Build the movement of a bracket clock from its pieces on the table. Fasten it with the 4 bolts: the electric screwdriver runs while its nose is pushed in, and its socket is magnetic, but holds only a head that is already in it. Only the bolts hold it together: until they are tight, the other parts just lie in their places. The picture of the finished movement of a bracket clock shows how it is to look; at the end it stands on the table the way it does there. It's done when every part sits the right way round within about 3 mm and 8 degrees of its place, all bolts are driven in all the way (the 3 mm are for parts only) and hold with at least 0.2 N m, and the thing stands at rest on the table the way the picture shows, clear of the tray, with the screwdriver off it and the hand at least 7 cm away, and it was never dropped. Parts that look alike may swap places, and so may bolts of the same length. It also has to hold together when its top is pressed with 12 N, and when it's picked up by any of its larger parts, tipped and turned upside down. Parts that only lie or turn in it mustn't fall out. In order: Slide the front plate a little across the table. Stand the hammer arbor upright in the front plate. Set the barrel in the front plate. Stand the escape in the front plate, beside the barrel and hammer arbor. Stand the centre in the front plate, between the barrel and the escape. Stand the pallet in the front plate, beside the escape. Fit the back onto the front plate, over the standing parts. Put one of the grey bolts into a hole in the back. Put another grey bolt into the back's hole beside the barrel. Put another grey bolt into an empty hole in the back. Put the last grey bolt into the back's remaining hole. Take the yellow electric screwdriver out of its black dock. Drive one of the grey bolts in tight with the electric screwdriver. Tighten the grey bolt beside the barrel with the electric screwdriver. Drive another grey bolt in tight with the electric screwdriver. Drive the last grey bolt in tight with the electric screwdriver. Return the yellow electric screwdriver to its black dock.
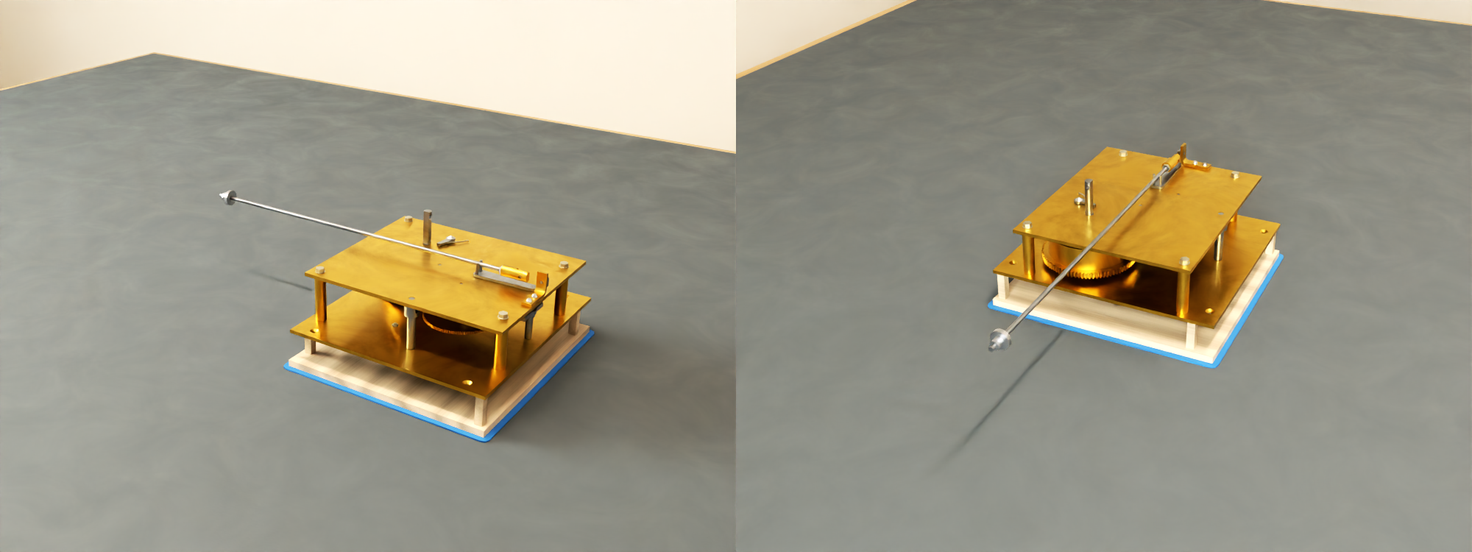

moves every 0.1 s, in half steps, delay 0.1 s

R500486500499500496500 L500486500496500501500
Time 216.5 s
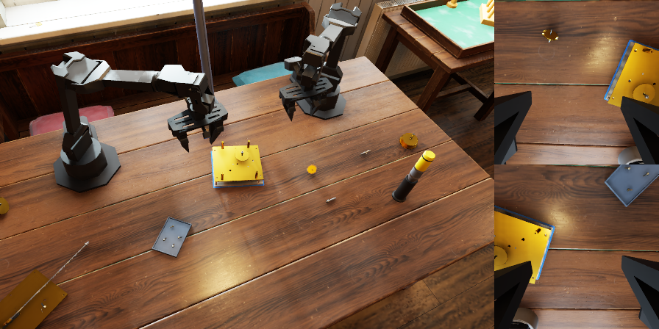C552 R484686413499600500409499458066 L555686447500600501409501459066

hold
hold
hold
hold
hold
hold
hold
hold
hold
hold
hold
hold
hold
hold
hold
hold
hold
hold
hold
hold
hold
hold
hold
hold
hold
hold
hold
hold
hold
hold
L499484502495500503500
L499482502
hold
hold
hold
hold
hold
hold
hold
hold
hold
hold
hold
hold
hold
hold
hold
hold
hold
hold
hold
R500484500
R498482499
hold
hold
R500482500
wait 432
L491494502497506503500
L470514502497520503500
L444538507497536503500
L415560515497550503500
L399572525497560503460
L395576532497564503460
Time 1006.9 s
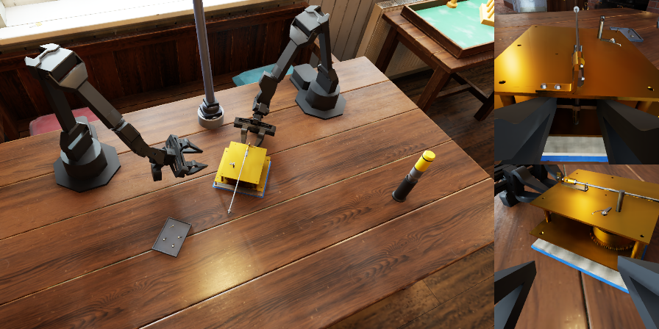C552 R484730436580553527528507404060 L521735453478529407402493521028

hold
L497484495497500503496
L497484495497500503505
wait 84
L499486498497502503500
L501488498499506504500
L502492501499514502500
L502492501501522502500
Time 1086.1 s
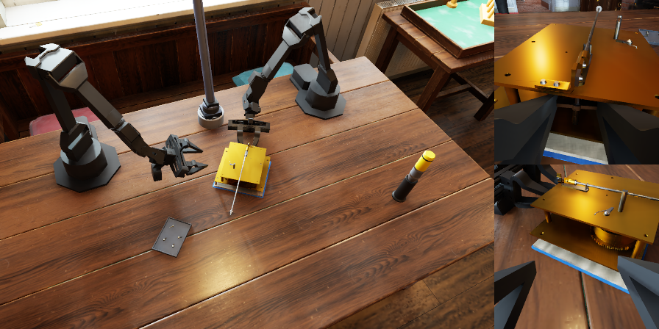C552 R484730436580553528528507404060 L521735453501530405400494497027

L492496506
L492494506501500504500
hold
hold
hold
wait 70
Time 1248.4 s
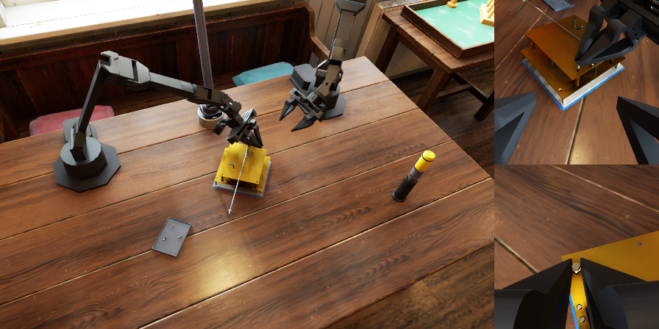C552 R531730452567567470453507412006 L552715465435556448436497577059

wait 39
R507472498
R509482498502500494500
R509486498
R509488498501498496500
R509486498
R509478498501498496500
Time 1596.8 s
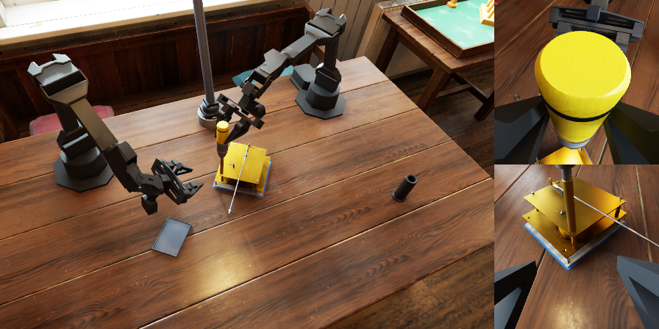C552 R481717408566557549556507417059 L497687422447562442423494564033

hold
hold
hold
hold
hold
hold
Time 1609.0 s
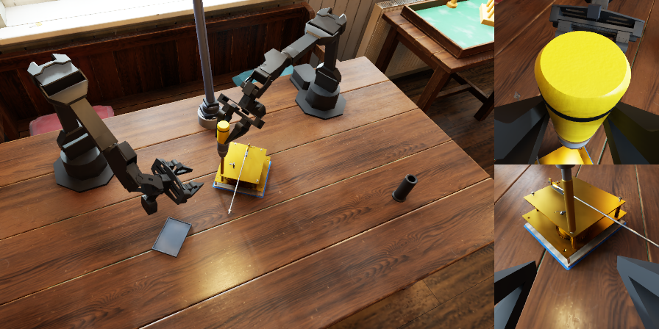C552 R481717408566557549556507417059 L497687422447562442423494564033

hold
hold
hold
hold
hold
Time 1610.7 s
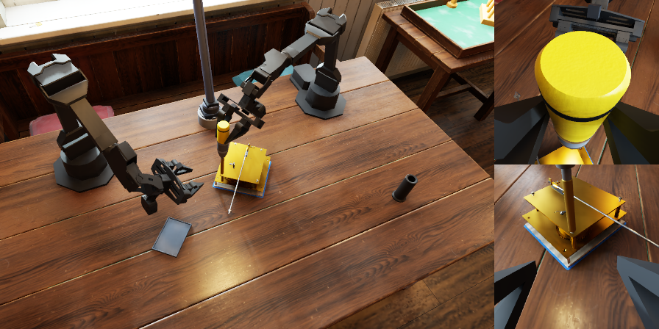C552 R481717408566557549556507417059 L497687422447562442423494564033

hold
hold
hold
hold
hold
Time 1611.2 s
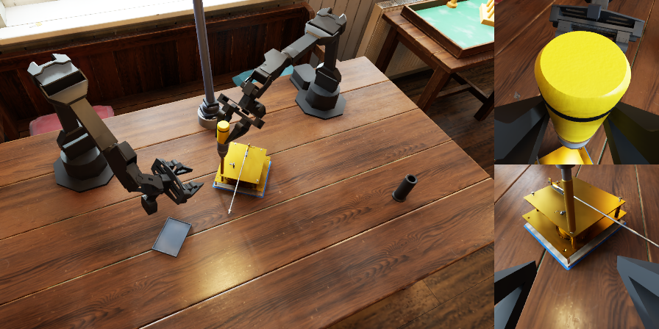C552 R481717408566557549556506417059 L497687422447562442423494564033

hold
hold
hold
hold
hold
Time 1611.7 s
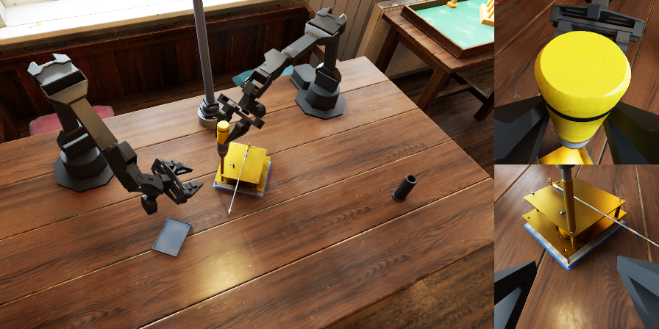C552 R481717408566557549556506417059 L497687422447562442423494564033

hold
hold
hold
hold
hold
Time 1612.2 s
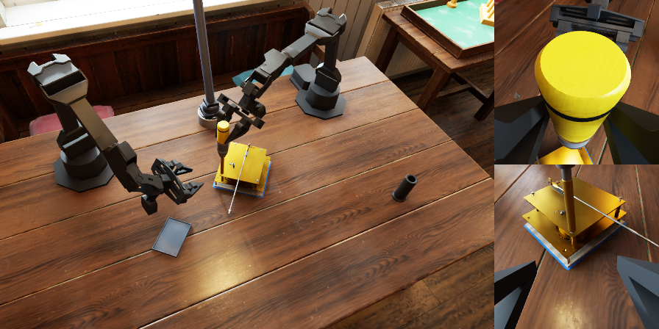C552 R481717408566557549556506417059 L497687422447562442423494564033

hold
hold
hold
hold
hold
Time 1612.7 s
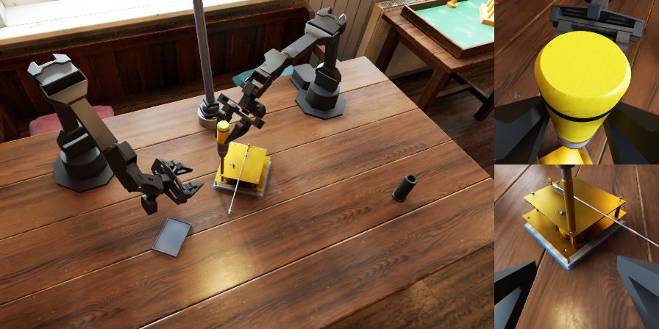C552 R481717408566557549556506417059 L497687422447562442423494564033

hold
hold
hold
hold
hold
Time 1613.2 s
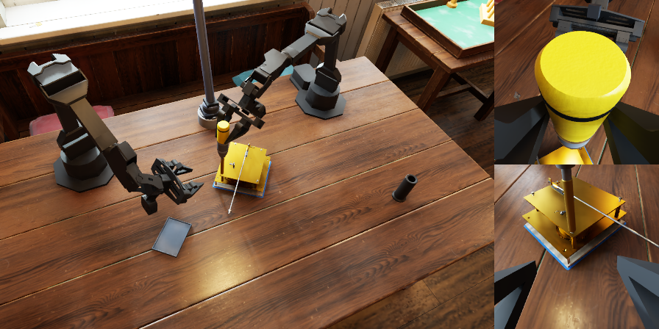C552 R481717408566557549556506417059 L497687422447562442423494564033

hold
hold
hold
hold
hold
hold
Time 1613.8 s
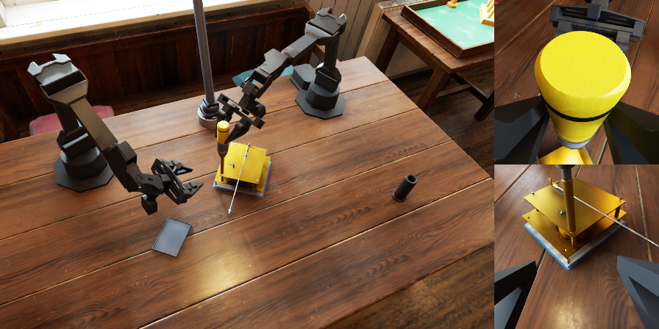C552 R481717408566557549556506417059 L497687422447562442423494564033

hold
hold
hold
hold
hold
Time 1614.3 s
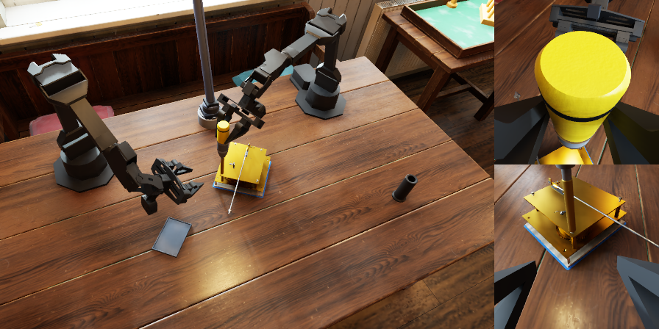C552 R481717408566557549556506417059 L497687422447562442423494564033

hold
hold
hold
hold
hold
hold
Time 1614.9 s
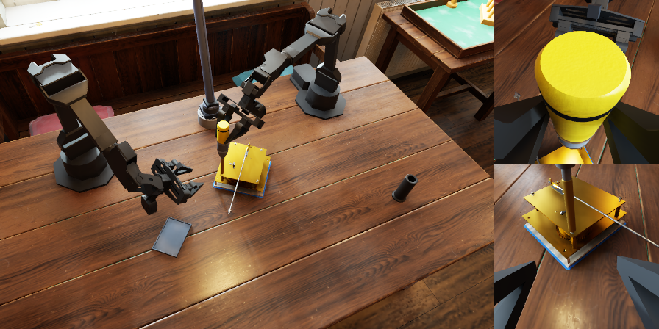C552 R481717408566557549556506417059 L497687422447562442423494564033

hold
hold
hold
L499484496
L499488496498500501500
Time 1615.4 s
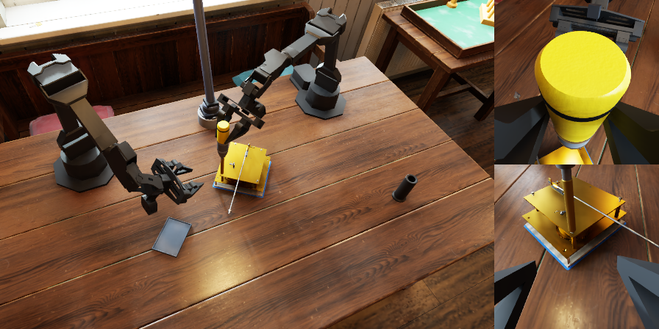C552 R481717408566557549556506417059 L497687422447562442423494564033

L499496496
L497502495500500500500
L497508495501500498500
L499514496503500497500
L501518496
L502524499504500495500
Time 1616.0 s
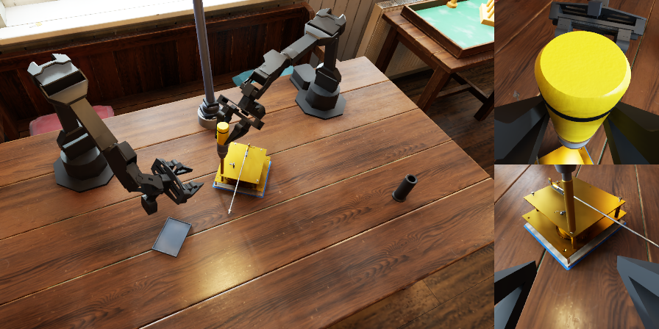C552 R481717408566557549556506417059 L497688422448563443423494564033

L502530499505500495500
L504536499
L504536501506500493500
hold
hold
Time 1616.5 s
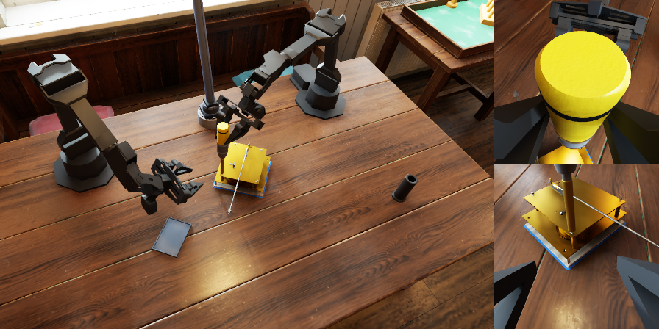C552 R481717408566557549556506417059 L497689422448563443423494564033

hold
hold
hold
hold
hold
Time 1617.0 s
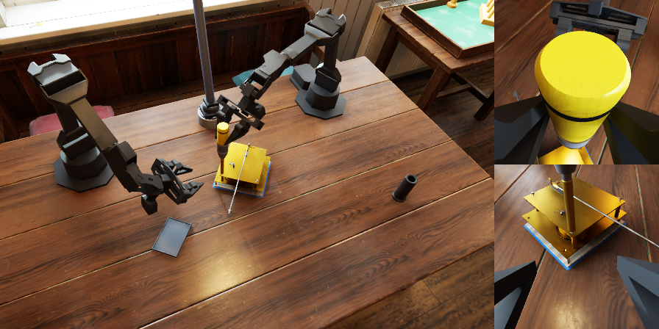C552 R481717408566557549556506417059 L497689422448563443423494563033

hold
hold
hold
hold
hold
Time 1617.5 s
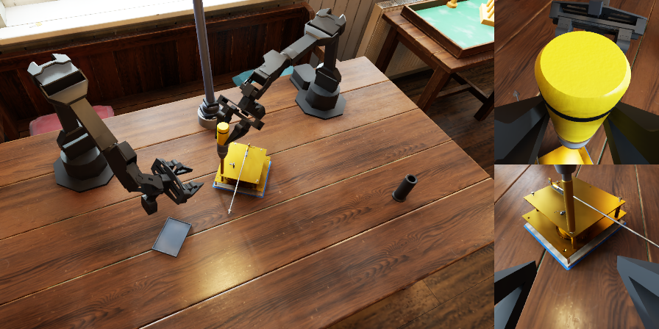C552 R481717408566557549556506417059 L497689422448563443423494563033

hold
hold
hold
hold
hold
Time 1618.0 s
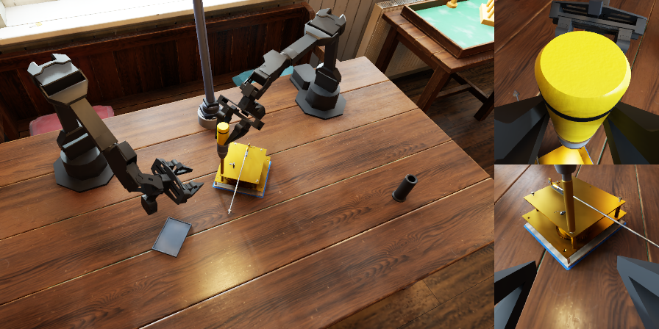C552 R481717408566557549556506417059 L497689422448563443423494563033

hold
hold
hold
hold
hold
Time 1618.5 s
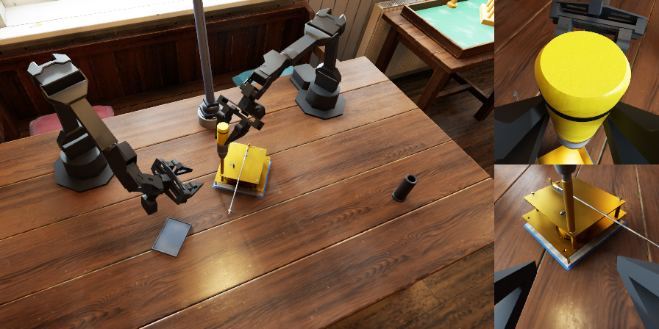C552 R481717408566557549556506417059 L497689422448563443423494563033

hold
hold
hold
hold
hold
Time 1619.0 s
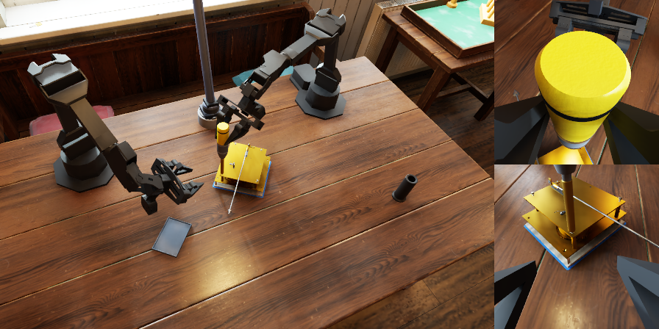C552 R481717408566557549556506417059 L497689422448563443423494563033

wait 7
L502530501504500495500
L502500501500500500500
L500462500495500505500
L500446500491500508500
L500442500
hold
hold
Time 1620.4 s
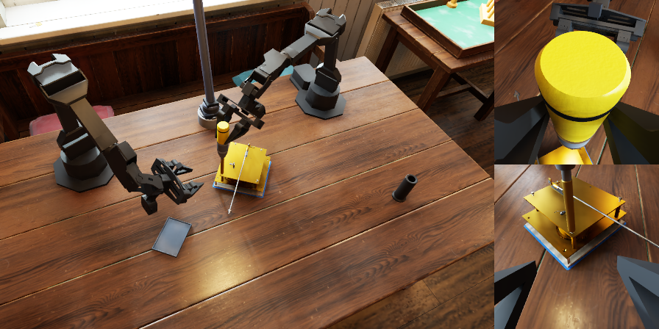C552 R481717408566557549556506417059 L497688422448563442423494563033

hold
hold
hold
L500450500491500508500
hold
hold
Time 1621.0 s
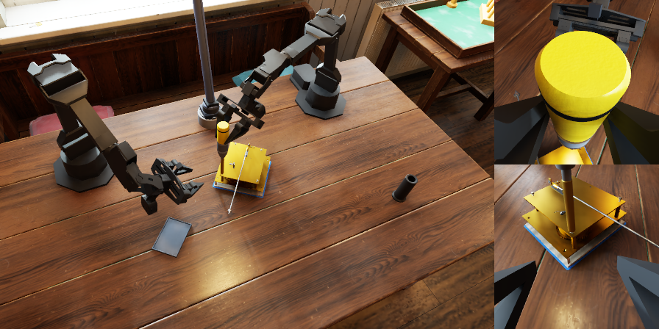C552 R481717408566557549556506417059 L497688422448563442423494563033

hold
hold
hold
hold
hold
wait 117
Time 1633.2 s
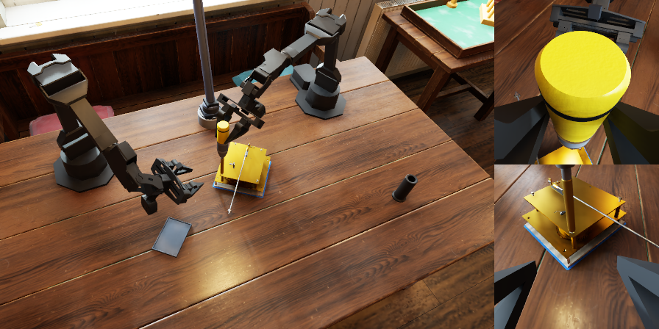C552 R481717408566557549556506417059 L497687422447562442423494563033

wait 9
L500458500
L501472496495500505500
L502486494498500501500
L502496494
L502502494500500500500
L502506494501498498500
L502514494502498499500
L504518495503500497500
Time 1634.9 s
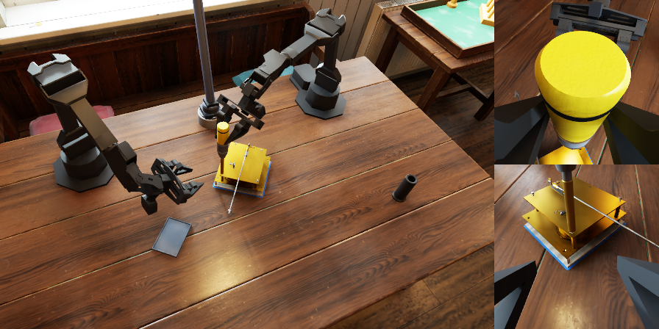C552 R481717408566557549556506417059 L497688422448563443423493563033

L504522495504500495500
L504526495
L504530495504500493500
L504532495
hold
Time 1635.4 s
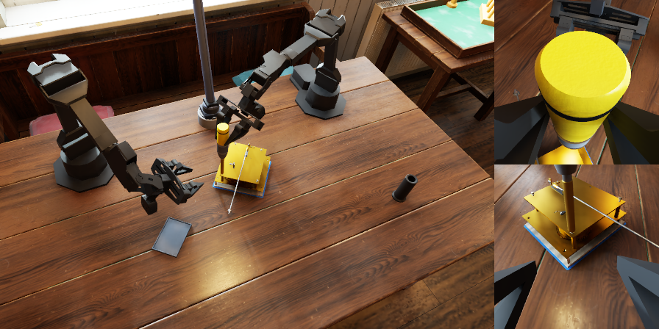C552 R481717408566557549556506417059 L497689422448564443422493563033

hold
hold
hold
hold
L504532495
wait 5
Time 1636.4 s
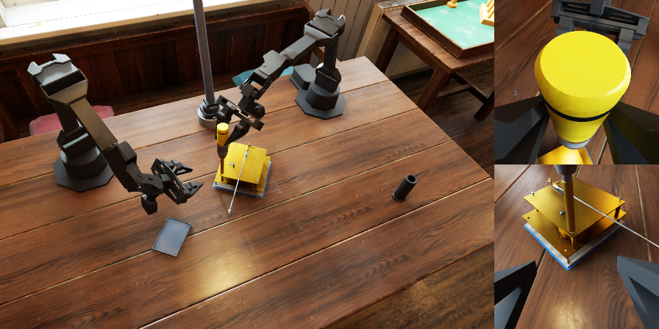C552 R481717408566557549556506417059 L497689422448564443422493563033

hold
hold
hold
hold
hold
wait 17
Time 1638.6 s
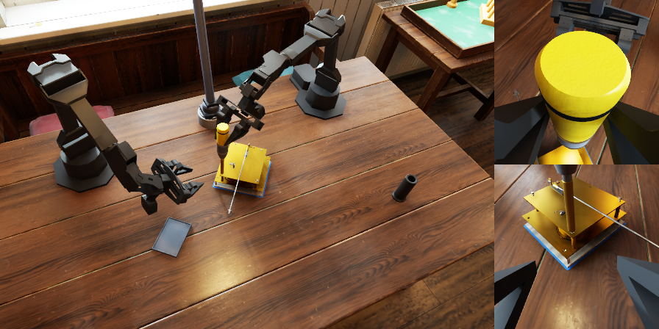C552 R481717408566557549556506417059 L497689422448564443422493563033

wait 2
L504530495
L501512496501500496500
L501490496498500501500
L501484498
L501482498
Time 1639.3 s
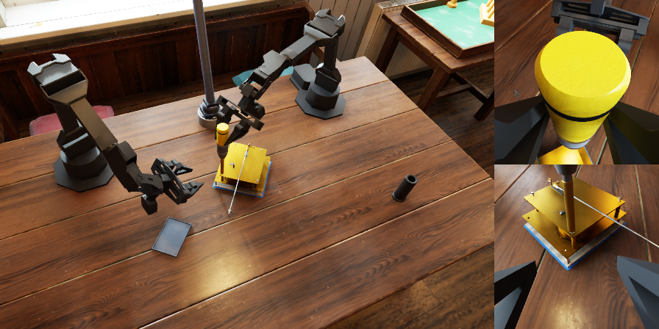C552 R481717408566557549556506417059 L497689421448564443422493563033

L501482498497500503500
hold
hold
hold
hold
hold
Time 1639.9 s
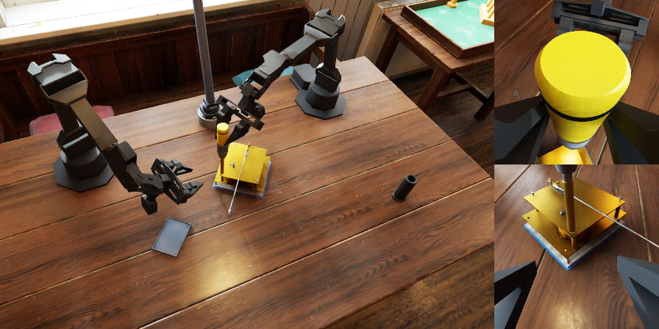C552 R481717408566557549556506417059 L497688421448564443422493562033

hold
hold
hold
hold
hold
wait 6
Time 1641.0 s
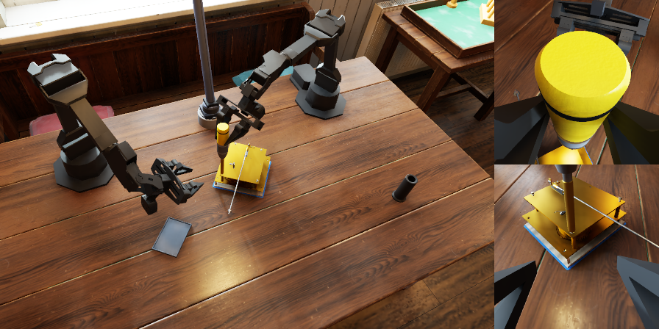C552 R481717408566557549556506417059 L497688421448564443422493562033

hold
hold
hold
hold
hold
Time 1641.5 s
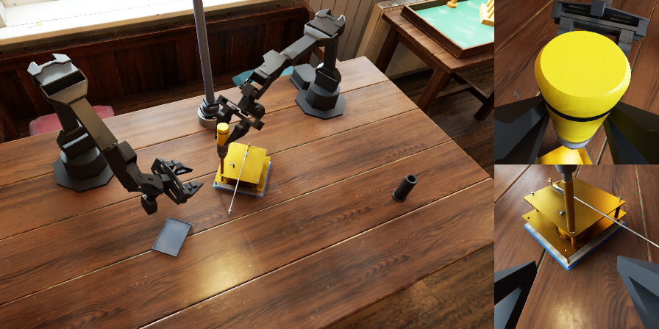C552 R481717408566557549556506417059 L497688421448564443422493562033

hold
hold
hold
hold
hold
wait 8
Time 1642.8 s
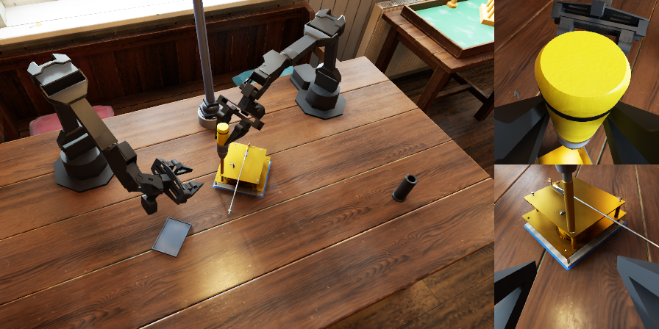C552 R481717408566557549556506417059 L497688421448564443422493562033

hold
hold
hold
hold
hold
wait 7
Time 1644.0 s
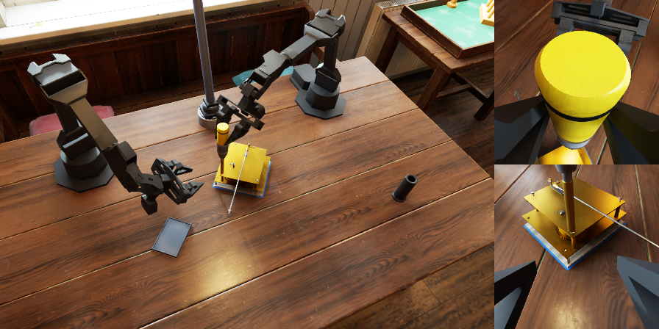C552 R481717408566557549556506417059 L497688421448564443422493562033

L499486496
L500484494
L500490494
L500496492498500501500
L500504492500500500500
L500512492501500498500
L500518492
L500522494503498497500
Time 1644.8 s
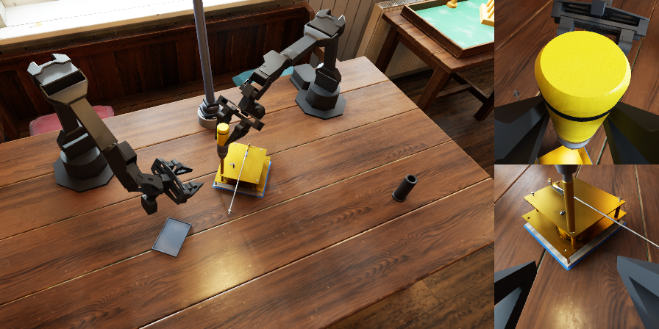C552 R481717408566557549556506417059 L497689421448564443422492563033

L502528494504498495500
L504536495
L503538497504502493500
L503538497504502493500
hold
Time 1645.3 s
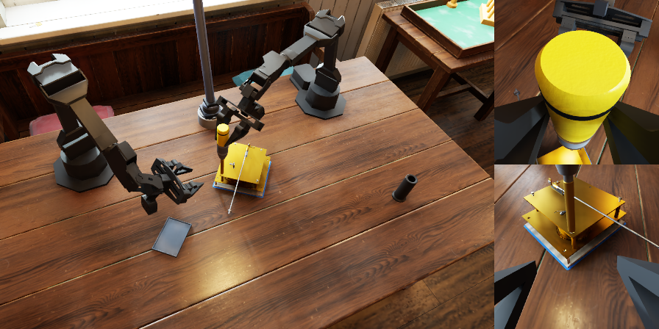C552 R481717408566557549556506417059 L497689421448564443422492562033

hold
hold
hold
hold
hold
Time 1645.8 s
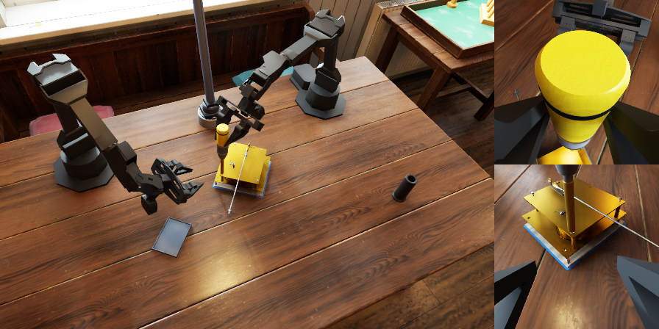C552 R481717408566557549556506417059 L497689421448564443422492562033

hold
hold
hold
hold
hold
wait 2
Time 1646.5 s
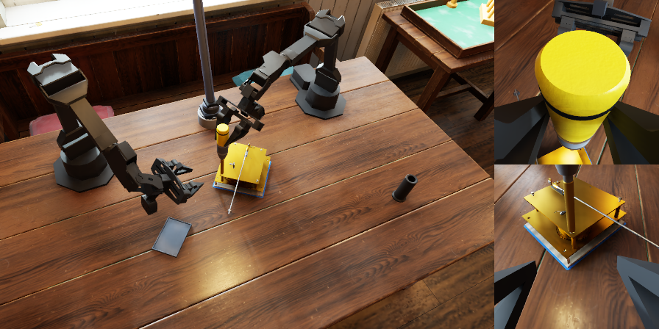C552 R481717408566557549556506417059 L497689421448564443422492562033

hold
hold
hold
hold
hold
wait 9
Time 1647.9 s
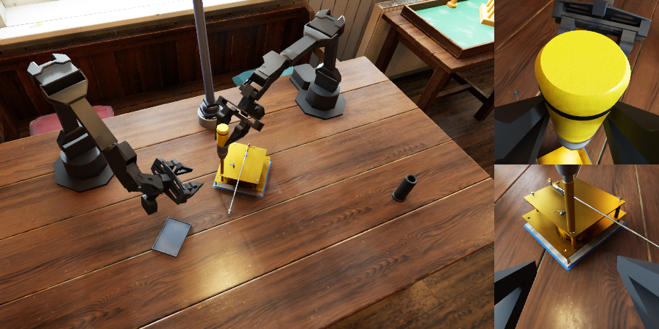C552 R481717408566557549556506417059 L497689421448564443422492562033

hold
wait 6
L501516496501500496500
L499482498495500503500
L497468497495500505500
L497466497
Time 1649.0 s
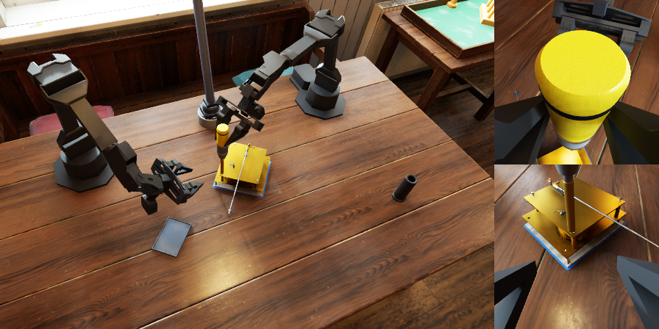C552 R481717408566557549556506417059 L497689421448564443422492562033

hold
hold
hold
hold
hold
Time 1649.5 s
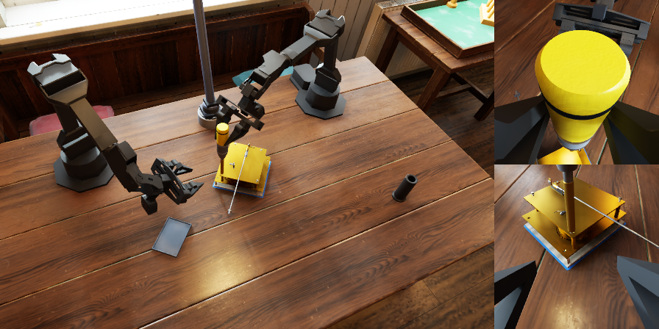C552 R481717408566557549556506417059 L497688421448563443422492562033

hold
hold
hold
hold
hold
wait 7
